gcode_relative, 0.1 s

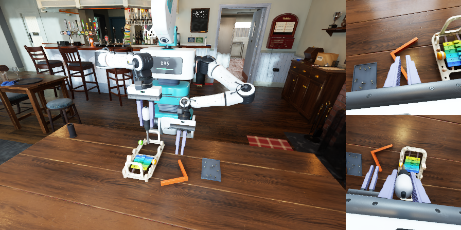R 511 10 291, -1 0 -100, 0 -100 0, 34. L 452 148 108, 64 0 -77, 0 -100 0, 15. Base. Camera 1101 245 644, -88 -18 -45, -20 98 1

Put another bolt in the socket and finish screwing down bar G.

T1 G91 G1 X0.0 Y0.0 Z0.0 A0.0 B0.0 C0.0 S24.4
T2 G91 G1 X3.7 Y18.2 Z-0.3 A-2.3 B0.2 C3.5 S14.6
